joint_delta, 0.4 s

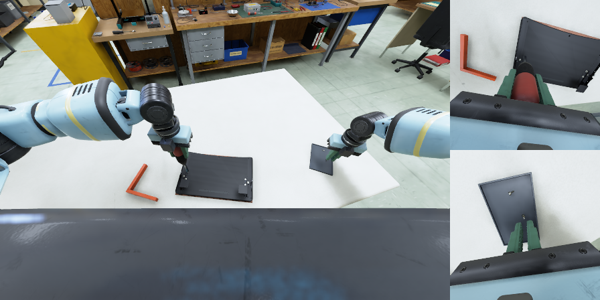R joints 108 59 -122 81 95 -57 -140, 489 -464 802, 0 0 -100, -33 -94 0, 10. L joints 101 40 -90 113 82 -88 67, 430 156 928, -1 0 -100, -11 -99 0, 36. Torso joints 460. Base. Head 0 56. Camera 151 0 1364, 56 0 -83, 0 -100 0

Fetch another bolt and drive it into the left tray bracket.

R474488504479502518499500 L496507498510495502503464 B500500500
